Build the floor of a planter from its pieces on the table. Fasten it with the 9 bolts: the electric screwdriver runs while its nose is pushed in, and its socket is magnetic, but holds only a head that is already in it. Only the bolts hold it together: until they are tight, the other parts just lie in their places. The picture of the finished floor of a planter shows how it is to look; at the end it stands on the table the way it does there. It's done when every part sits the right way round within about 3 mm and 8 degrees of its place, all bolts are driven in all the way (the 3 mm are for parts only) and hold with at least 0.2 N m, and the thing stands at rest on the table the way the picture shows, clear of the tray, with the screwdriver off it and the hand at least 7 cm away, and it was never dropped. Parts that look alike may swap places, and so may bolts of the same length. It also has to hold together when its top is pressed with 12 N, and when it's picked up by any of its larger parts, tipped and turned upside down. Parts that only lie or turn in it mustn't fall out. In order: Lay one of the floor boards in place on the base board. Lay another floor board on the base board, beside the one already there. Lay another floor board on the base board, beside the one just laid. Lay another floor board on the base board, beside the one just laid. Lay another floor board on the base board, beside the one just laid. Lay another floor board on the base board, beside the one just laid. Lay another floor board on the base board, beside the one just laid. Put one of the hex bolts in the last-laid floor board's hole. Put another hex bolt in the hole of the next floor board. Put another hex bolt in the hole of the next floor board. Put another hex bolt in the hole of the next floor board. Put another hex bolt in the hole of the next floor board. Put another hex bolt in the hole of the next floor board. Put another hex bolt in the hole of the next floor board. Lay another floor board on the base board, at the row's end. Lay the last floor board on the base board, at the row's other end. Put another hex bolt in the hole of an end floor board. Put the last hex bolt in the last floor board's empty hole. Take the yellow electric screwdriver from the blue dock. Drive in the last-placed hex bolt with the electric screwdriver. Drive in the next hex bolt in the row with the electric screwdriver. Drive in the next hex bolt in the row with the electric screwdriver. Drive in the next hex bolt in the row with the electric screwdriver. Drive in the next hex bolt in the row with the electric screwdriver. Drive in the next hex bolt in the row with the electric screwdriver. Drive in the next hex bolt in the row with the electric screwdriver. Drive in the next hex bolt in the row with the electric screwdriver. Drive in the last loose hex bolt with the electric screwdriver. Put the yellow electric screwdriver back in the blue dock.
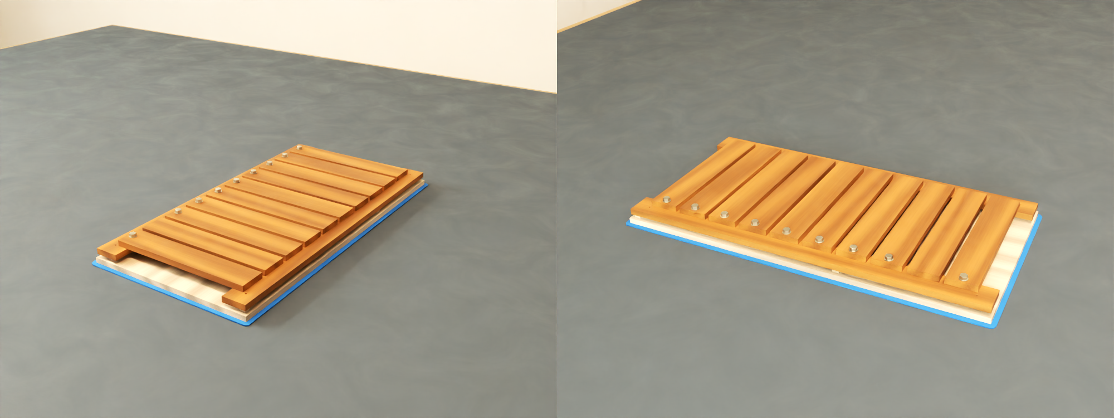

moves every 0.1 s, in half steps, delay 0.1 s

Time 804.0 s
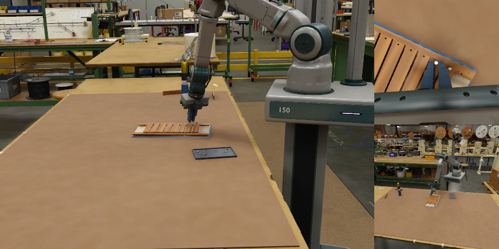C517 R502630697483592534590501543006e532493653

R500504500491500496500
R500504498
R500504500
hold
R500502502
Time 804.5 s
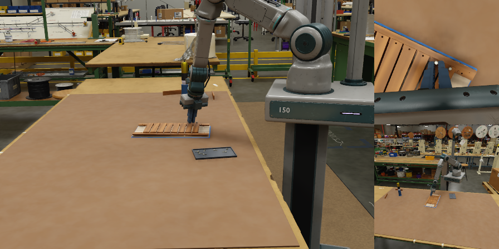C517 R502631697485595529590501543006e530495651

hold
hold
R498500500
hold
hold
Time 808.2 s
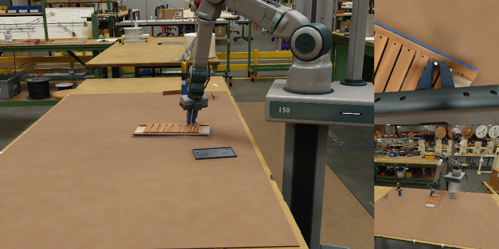C517 R502632697485595529590501543012e530496652

hold
hold
hold
hold
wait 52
R501488496498502500500
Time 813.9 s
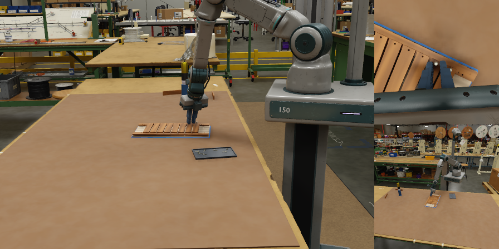C517 R502632697485595529590501543012e530496652

R502470490496502499506
R509468461482508500500
R522484423463518499500
R529496396451526499500
R527502385445528499500
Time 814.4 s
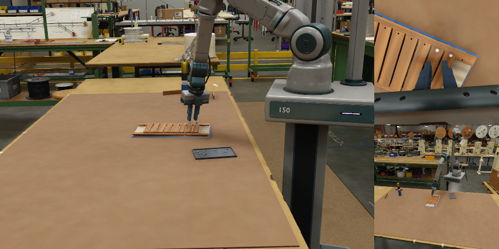C517 R504628689487598517593506537018e530490647

R524502380443528499500
R523502378443528499500
R519500377441528496500
R515496376439528496500
R511492377439528496500
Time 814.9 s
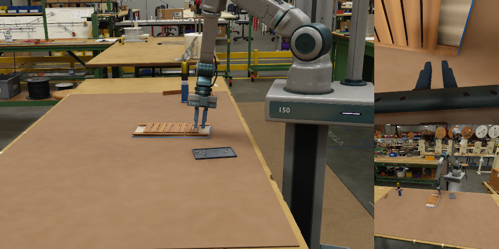C517 R510628658487595471599515506018e533489650

R509492377437528497500
R506492380437528497500
R502492389437526497500
R500504416449520498500
R498522446466514498500
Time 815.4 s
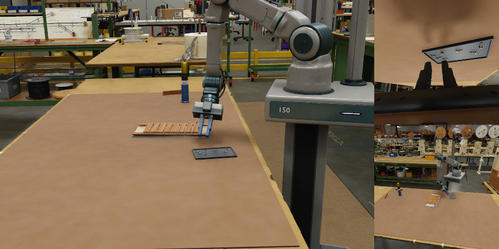C517 R512626627478567430597506475018e535499661

R501528471482506500500
R501522488492502500500
R502512499
R502506500
hold
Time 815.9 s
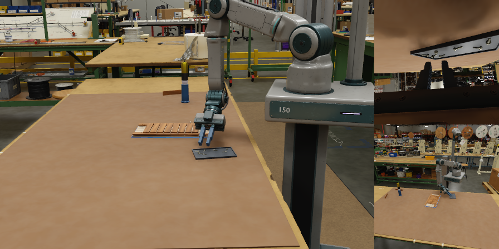C517 R512631620474555421595501469018e534511667

hold
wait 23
R500502500500500500493
R500510500500498500500
R500518500500496500500
R500518500500496500500
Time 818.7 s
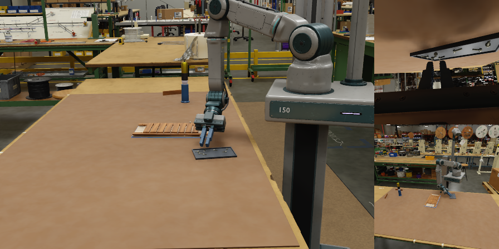C517 R513632620474555421595501469011e534512667

R500512500
R500510500
R500508500
hold
hold
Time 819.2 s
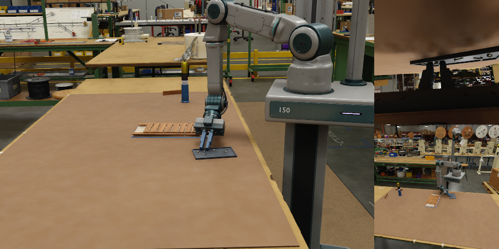C517 R513635620476555420596501471011e532515667

hold
hold
hold
hold
hold
hold
hold
hold
hold
hold
hold
R500502500500500500489
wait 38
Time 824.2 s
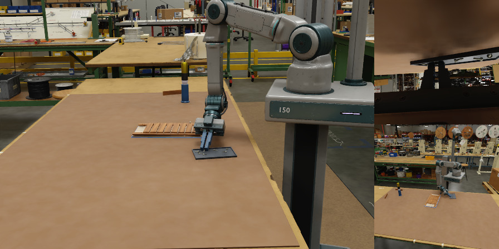C517 R513635620475555420596501471006e533515667

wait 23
R500500500
R502488500
R500470500
R498450510508498502500
R495440528517494506500
R488454559533488510500
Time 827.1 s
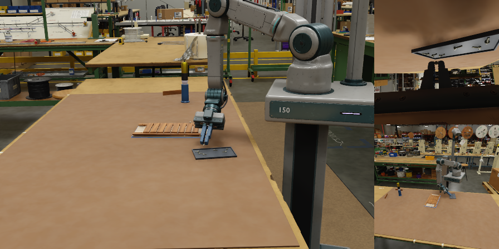C517 R512628622475558422596503472006e534509665

R481480588550484514500
R474500607560480514500
R471504612565478513500
R471504614565476511500
R474502617564476509500
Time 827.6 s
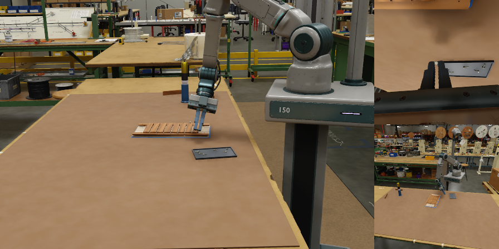C517 R506624646477585453597523495006e536491656

R477502616563476505500
R477500616563478503500
R474498617564478499500
R476496618563478496500
R475496613559480494500
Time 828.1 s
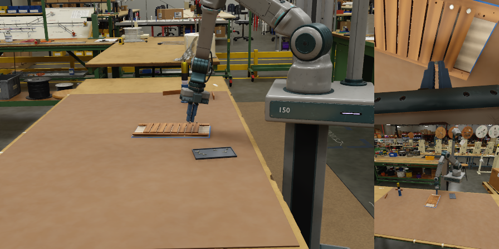C517 R500624677479598501594520528006e534486649

R476498607556484491500
R479512579543488492500
R485532546526492496500
R495536521513496499500
R500526508
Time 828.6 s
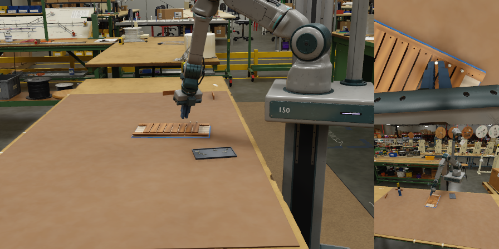C517 R495627697482592534590501543006e527492645

R500514500
hold
R500502500
hold
hold
hold
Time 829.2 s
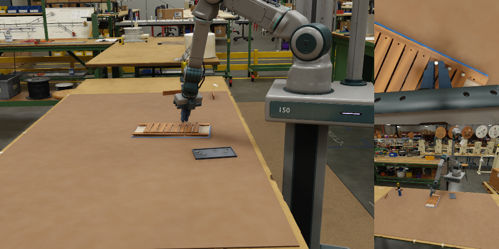C517 R495630698482592535590501543006e527495649

R500500500
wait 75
R500502500498500500500
R500504500494500499500
R500506500492500498500
R500506500494500499500
hold
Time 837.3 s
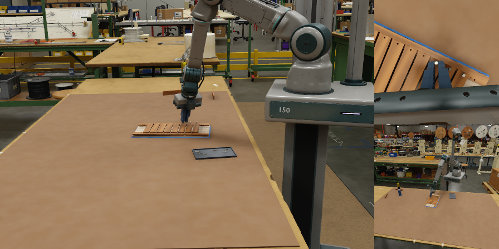C517 R494631698483593531590502543006e526496647

R500502502
R500502502
hold
R500502500
hold
